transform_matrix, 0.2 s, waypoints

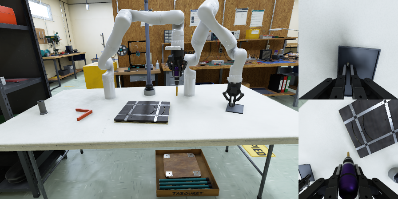R 355 186 242, 1 -1 -100, -56 -83 0, 31. L 348 549 28, 0 1 -100, 41 91 1, 8. Camera 1373 41 430, -94 -3 -33, -2 100 -4
right matrix: 0.829 -0.559 0.008 0.355 -0.559 -0.829 -0.005 0.186 0.010 0.000 -1.000 0.242; gripper: 0.031
left matrix: -0.913 0.407 0.003 0.348 0.407 0.913 0.006 0.549 0.000 0.006 -1.000 0.028; gripper: 0.008

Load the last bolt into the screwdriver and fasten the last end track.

right matrix: 0.829 -0.559 0.008 0.355 -0.559 -0.829 -0.005 0.186 0.010 0.000 -1.000 0.243; gripper: 0.021
left matrix: -0.913 0.407 0.002 0.348 0.407 0.913 -0.003 0.549 -0.003 -0.002 -1.000 0.027; gripper: 0.000
